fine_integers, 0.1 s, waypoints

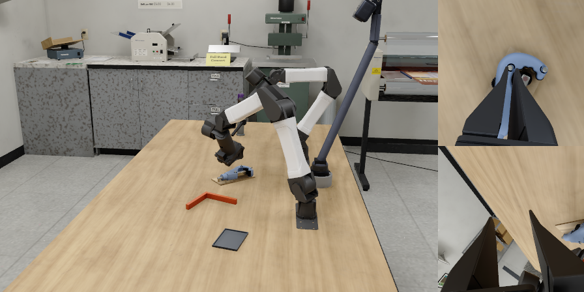R 351 -281 193, 66 23 -71, -75 18 -64, 41. L 315 -37 91, -19 -56 -80, -83 52 -17, 8. Camera 153 1757 693, 13 -95 -30, -99 -14 0
35115,-28111,19329,-16144,17724,-3869,4125,31537,-3742,9067,12038,-23294,6021,821

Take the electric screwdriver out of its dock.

38301,-33081,18333,-12209,19821,-4970,4287,31935,-2987,10443,9393,-24685,7273,815
